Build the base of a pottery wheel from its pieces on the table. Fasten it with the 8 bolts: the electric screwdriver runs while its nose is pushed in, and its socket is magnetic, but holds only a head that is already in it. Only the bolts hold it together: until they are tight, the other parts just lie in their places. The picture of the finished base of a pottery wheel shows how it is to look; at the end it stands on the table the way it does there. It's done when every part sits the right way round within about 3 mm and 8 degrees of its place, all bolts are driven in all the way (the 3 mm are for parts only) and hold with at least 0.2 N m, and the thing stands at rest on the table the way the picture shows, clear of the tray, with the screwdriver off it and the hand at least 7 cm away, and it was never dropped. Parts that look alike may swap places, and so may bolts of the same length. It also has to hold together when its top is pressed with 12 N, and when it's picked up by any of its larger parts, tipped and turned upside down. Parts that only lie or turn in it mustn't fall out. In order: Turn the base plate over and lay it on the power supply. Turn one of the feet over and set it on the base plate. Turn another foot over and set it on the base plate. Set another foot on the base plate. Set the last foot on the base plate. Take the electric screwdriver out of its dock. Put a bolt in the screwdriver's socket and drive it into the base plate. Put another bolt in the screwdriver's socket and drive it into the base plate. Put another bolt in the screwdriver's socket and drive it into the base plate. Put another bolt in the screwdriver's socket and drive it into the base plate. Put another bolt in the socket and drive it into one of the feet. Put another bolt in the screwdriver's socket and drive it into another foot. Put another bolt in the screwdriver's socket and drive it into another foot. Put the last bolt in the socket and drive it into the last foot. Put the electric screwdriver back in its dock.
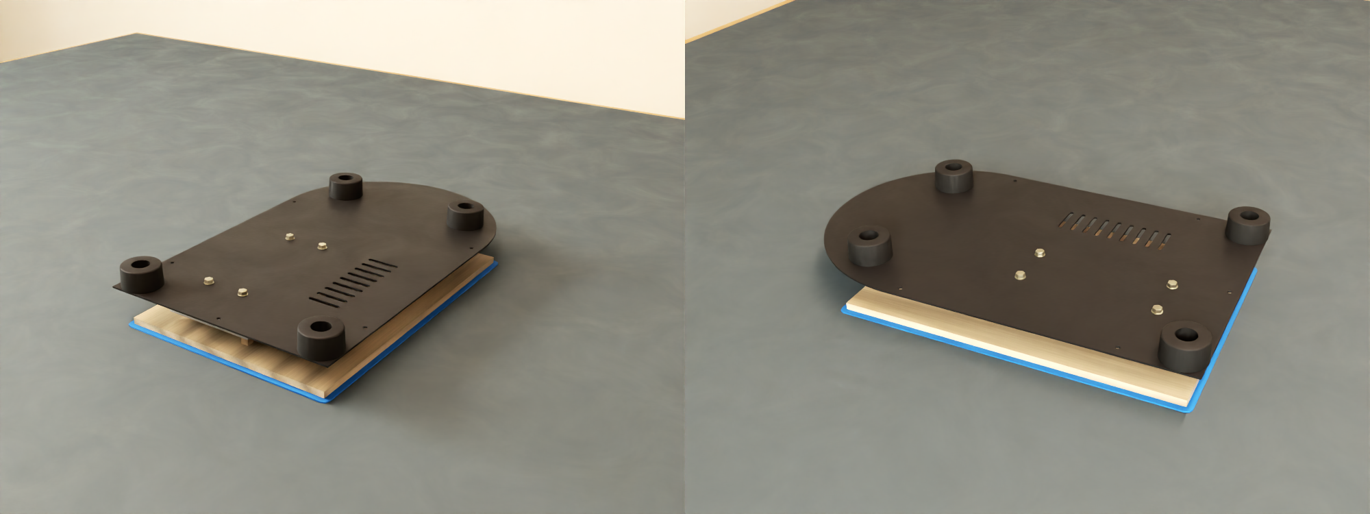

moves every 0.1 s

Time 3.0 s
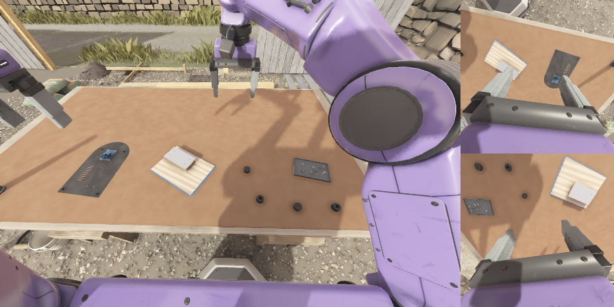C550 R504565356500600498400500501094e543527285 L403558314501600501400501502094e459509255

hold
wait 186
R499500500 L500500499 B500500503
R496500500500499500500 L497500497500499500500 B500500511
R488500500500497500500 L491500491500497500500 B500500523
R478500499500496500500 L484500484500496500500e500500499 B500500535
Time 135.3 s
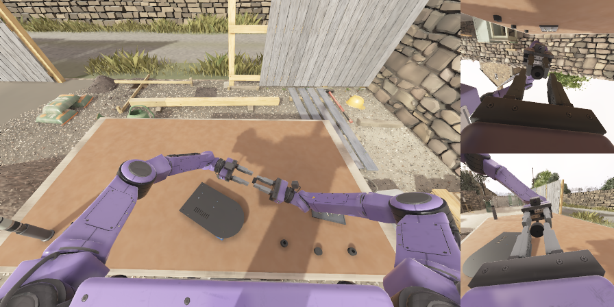C550 R529657339408484537539484591028e615599282 L523659340591514461541486590043e435599307

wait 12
L501500499
L503500498
L506500497
L509500497
L510500496
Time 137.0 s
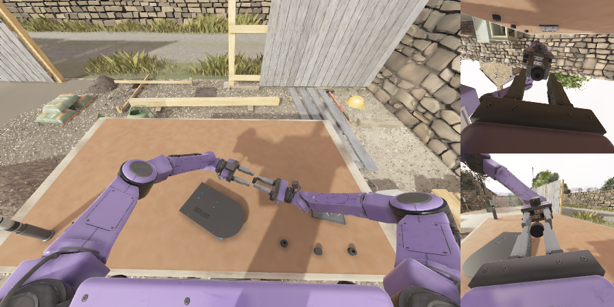C550 R529657339408484537539484591028e615598282 L526659339591514461541486590043e436599307

L509500496
L507500497
L504500498
L502500499
hold
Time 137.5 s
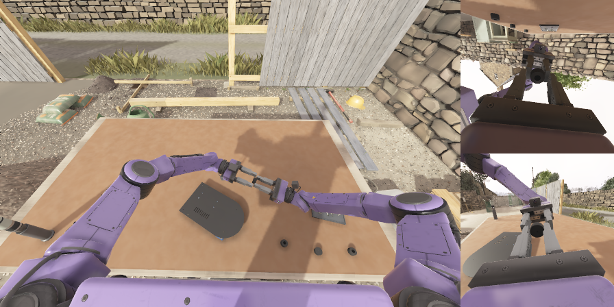C550 R529657339408484537539484591028e615598282 L528660338591514461541486590043e437600307

L500500500500500500495
hold
hold
hold
L500500500500500500480
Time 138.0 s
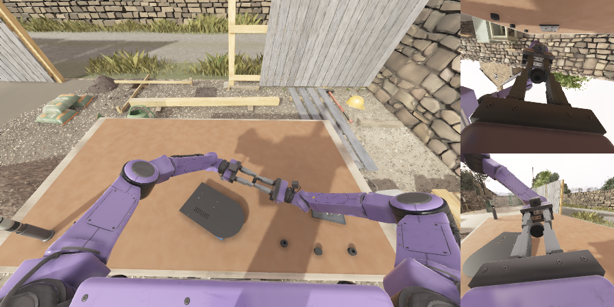C550 R529657339408484537539484591028e615598282 L528660338591514461541486590028e437600307

hold
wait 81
R500500500500500500516
hold
hold
R504501498 L496499501
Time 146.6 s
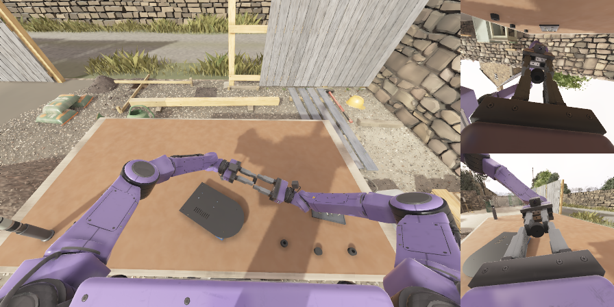C550 R529657339408484537539484591044e615599282 L528660338591514461541486590027e437600307

R510501495 L490498503
R521503488501496498500 L478496505503504502500
R530503479503490496500 L466493507508510504500
R538503470506483492500 L453491505513516506500
R543504463509476489500 L443490502517521508500
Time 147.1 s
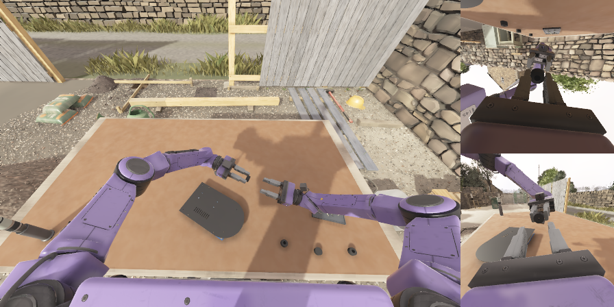C550 R537658333405486528531480593044e618596279 L518658340587520455548481586027e434596308

R544504460511473487500 L437491497519524509500
R543503459512471485500 L435492493521525509500
R540502460513471484500 L434495487521525509500
R539502461514471483500 L433497484522525509500
R537503463515472483500 L433501479523526509500
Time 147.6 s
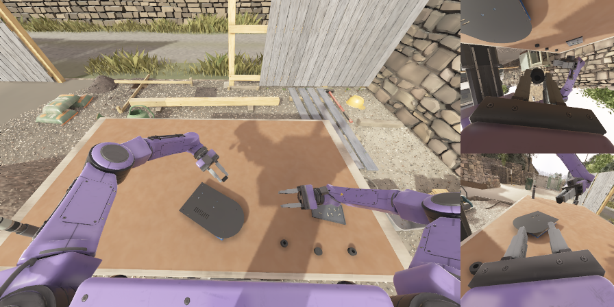C550 R554660317401506489488462592044e622587276 L491655338565545439576468557027e424582308

R534504465516473482500 L434504476524527508500
R532506466517474481500 L438507473525527508500
R530507467518474481500 L441511473525528507500
R528507468519475480500 L445515473526528507500
R527508471519476480500 L449518474527529506500
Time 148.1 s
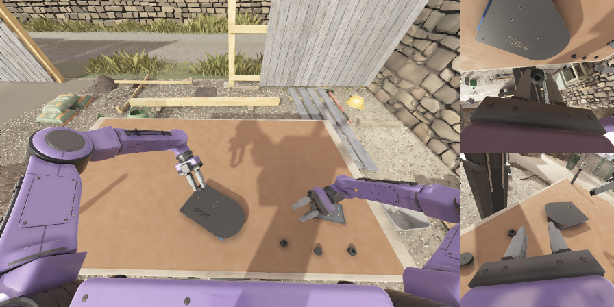C550 R568662302416537461446451569044e626576272 L466658329535573441593465512027e410566303

R526509473520477480500 L454521477527529506500
R525510474521477480500 L459522479527529505500
R524512475522478480500 L465524483527528505500
R523513476522478479500e512488466 L470526487528528504500
R522515478523479479500 L477529491528528504500
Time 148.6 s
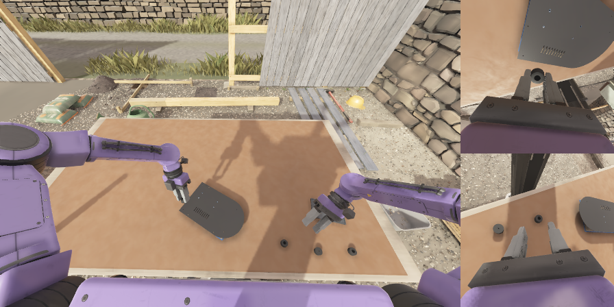C550 R579667291445570455416456533044e631568261 L450667322510593465590477462027e400558296

R522516480524480480500 L484531495528528504500
R520517482524481481500 L490532498525525503500
R519517483525481481500 L494532499522521502500
R519518483525481481500e492463499 L497529499515514501500
R519518484525482481500 L498523500
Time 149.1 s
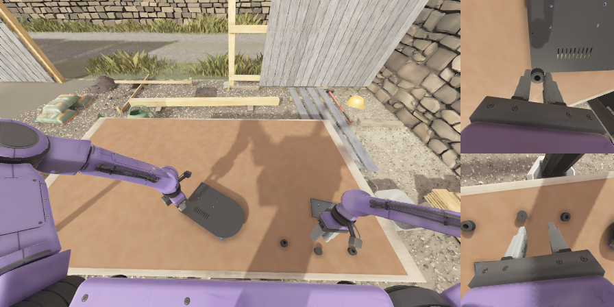C550 R588675283479594473403477495044e632561250 L445679321499600497572499431027e402556296

R516520485523484483500 L498515501503503500500
R512522487520486486500
R507522492515490491500
R503520497
R501514500
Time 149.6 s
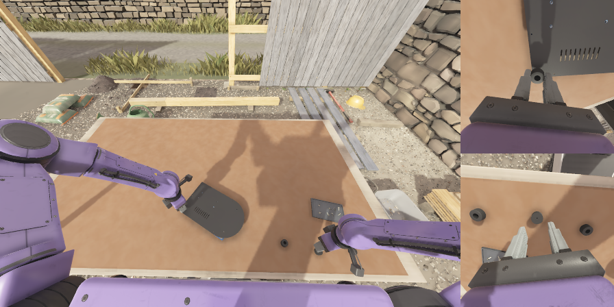C550 R593684279500600497403499475044e632559251 L445682321499600500570501429027e403558298

L500500500
R500503501
R500500501500499500500
hold
hold
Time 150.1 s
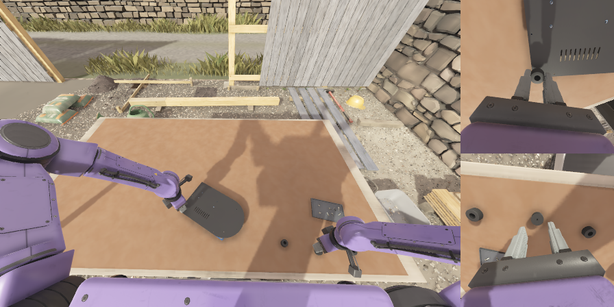C550 R593685279500600498403500474044e633562250 L445682321499600500570501429027e403558298

hold
hold
R500500500
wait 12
R500501499
R500504497 L500503499
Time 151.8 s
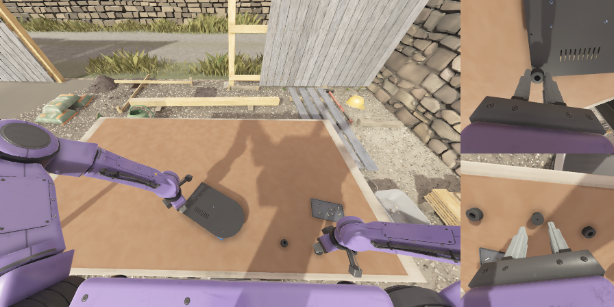C550 R593686279500600498403500474044e633562250 L445682321499600500570501429027e403558298

R500509494 L501506499
R500515492 L501508498
R500519492 L500508498
R500519494 L500507499
R500515496
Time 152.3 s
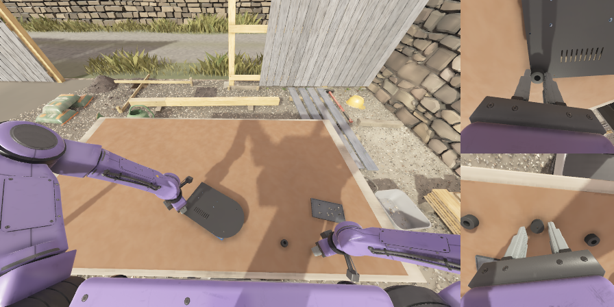C550 R593691276500600497404499474044e634569247 L445685321499600500570501429027e404559299

R500509498
R500504500 L500501500
hold
hold
hold
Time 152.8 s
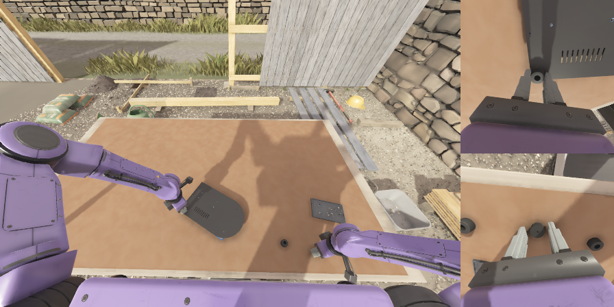C550 R593694276500600498403500474044e635572245 L446686321499600500570501429027e405560299

R500500500500501500494
hold
hold
hold
R500500500500500500480
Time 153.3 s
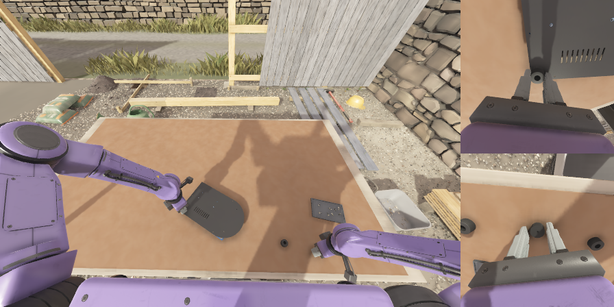C550 R593694276500600497403499475028e635572245 L446686321499600500570501429027e405560299

hold
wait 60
L500500499500500500517
hold
hold
L500500500
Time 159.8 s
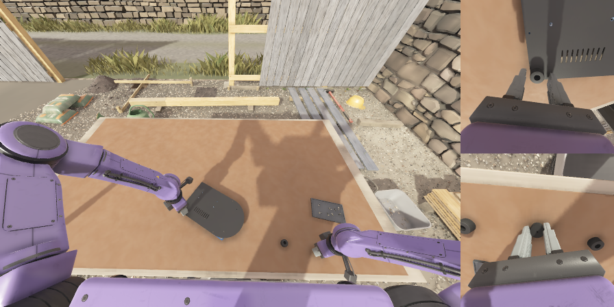C550 R593694276500600498403499475028e635572245 L446686321499600500570501429044e405560299

L500499500
R500495500 L500495500
R499490500 L501489500500499500500
R496481502495505501500 L505481502497494495500
R491474505490511502500 L511475505494487489500
R484471508483518505500e496489511 L519472509489479484500
